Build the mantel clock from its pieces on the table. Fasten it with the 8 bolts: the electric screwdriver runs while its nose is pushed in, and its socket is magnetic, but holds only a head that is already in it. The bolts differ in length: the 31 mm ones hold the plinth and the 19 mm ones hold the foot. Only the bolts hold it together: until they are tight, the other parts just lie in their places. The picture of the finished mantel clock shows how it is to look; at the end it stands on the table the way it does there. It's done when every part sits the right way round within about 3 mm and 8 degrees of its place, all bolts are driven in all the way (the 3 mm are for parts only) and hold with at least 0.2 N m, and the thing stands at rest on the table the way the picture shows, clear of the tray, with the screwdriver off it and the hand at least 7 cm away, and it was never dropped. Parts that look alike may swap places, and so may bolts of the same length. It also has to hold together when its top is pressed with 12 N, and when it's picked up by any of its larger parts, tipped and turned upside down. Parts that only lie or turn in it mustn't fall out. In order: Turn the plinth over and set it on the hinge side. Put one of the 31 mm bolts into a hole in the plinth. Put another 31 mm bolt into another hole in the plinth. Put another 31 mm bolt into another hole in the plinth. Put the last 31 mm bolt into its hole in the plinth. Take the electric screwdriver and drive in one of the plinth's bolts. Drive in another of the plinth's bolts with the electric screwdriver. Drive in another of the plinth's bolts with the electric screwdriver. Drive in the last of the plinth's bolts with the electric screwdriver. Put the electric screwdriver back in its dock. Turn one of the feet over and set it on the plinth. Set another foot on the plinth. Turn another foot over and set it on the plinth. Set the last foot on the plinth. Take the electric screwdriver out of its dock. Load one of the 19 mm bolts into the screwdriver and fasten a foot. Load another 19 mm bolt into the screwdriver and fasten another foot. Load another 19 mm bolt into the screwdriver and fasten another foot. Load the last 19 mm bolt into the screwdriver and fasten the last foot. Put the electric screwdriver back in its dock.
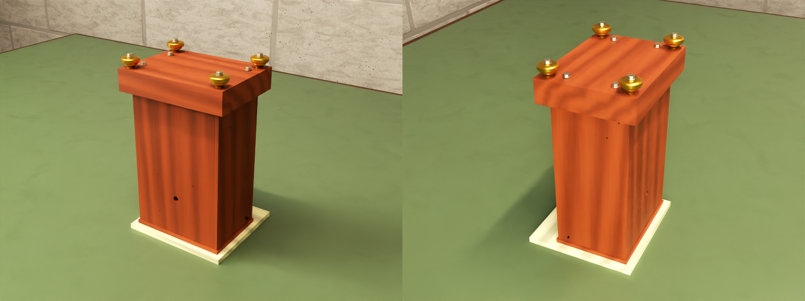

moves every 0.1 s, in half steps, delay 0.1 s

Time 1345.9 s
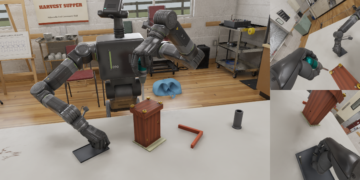C524 R452668454507600498596493473002t518534606i518558607m507545563r490543556l478542551e370615513 L505573451497600497579504561026t515473624i523432625m506431625r490457556l478458551e569576507

Rr500500504l500499501
Rl500500501
Rl500500501
R502500501r500499501l501500502 Lm500514494
hold
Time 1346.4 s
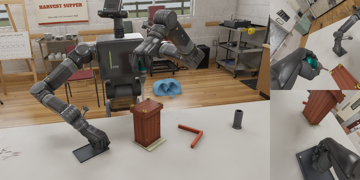C524 R452668454507600498596493473001t518535606i518559607m507544569r490543560l478541553e370615513 L505573451497600497579504561026t515473624i523432625m506431625r490457556l478458551e569576507

R501502503
Rr500499501l500500502
R501502503
Rl500499501
hold
R501504503t500501502i500499501m499500506r500499505l501498504
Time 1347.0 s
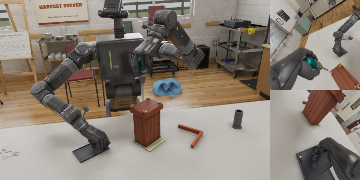C524 R452668454507600498596493473001t518536605i518559607m507544569r490541562l478540556e370616513 L505573451497600497579504561026t515473624i524432625m506431625r490457556l478458551e569576507

Rt500501500i500499500m499500505r500499504l501499504
R501502503t500503499i500496498m500500501r500500501l500500501
Rt501505498i501495497m500500497r500500497l501500497
R502502501l501500497
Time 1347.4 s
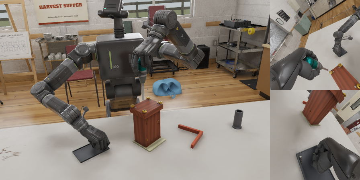C524 R452669454507600498596493473000t518538604i519557606m506543572r490540565l479539558e370616513 L505573451497600497579504561026t515473624i524432625m506431625r490457556l478458551e568576507

Ri500497499m500500497r500500497l501501497
R501502503i500498500m500500497r500500497l500500498
Rt500502500m500500497l500500498
Ri500497500m500500497r500500497l500500498
